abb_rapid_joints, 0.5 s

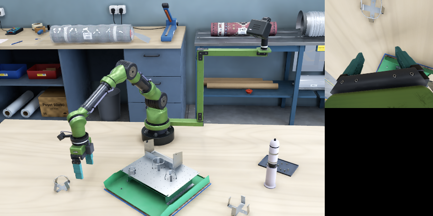R joints 24 39 -5 77 -18 76 -136, 452 -231 112, 0 0 -100, -100 9 0, 90. Camera 1553 246 907, -90 -13 -42, -12 99 -4
MoveAbsJ [23.8,39.2,-5.2,76.5,-17.8,76.4,-135.6], vmax, fine, tool0;
g_MoveTo 89.8;

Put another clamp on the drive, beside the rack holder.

MoveAbsJ [32.3,51.2,-8.8,62.5,-15.1,79.2,-130.3], vmax, fine, tool0;
